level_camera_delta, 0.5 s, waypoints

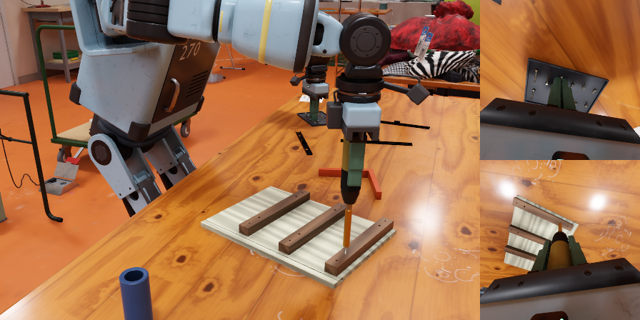R 174 295 680, 0 100 0, -7 0 -100, 32. L 246 456 1540, 0 100 0, -28 0 96, 2. Base. Camera 471, -1 37 93, 100 2 0

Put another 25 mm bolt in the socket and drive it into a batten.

R501503500500500500468 L500500500500500500499 B500500500
